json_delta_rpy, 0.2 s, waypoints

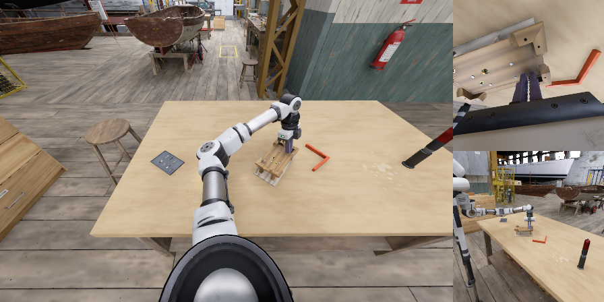R 748 -294 90, -17 -21 -96, 72 -70 3, 6. Base. Head 0 46. Camera 250 0 597, 69 0 -72, 0 -100 0

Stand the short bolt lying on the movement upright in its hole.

{"arm": {"position": {"x": 0.0, "y": 0.0, "z": -3.0}, "grip": 0.00}}
